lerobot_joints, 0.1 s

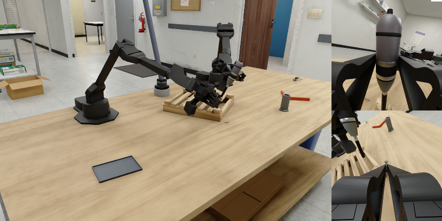R joints 21 37 71 65 64 105, 538 -111 139, -1 87 -49, 93 -18 -32, 2. L joints 45 23 105 0 -42 23, 495 39 220, 71 -70 9, -67 -63 39, 35. Camera 1199 -960 512, -71 59 -37, 64 77 0
{"right_j1.pos": 20.7, "right_j2.pos": 36.8, "right_j3.pos": 71.3, "right_j4.pos": 65.3, "right_j5.pos": 63.8, "right_j6.pos": 104.9, "right_grip.pos": 3, "left_j1.pos": 44.7, "left_j2.pos": 22.6, "left_j3.pos": 104.5, "left_j4.pos": 0.0, "left_j5.pos": -42.4, "left_j6.pos": 23.3, "left_grip.pos": 52}

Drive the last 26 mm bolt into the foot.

{"right_j1.pos": 24.3, "right_j2.pos": 41.0, "right_j3.pos": 65.6, "right_j4.pos": 72.3, "right_j5.pos": 64.8, "right_j6.pos": 97.9, "right_grip.pos": 0, "left_j1.pos": 44.7, "left_j2.pos": 18.7, "left_j3.pos": 106.8, "left_j4.pos": 0.6, "left_j5.pos": -41.2, "left_j6.pos": 19.9, "left_grip.pos": 37}
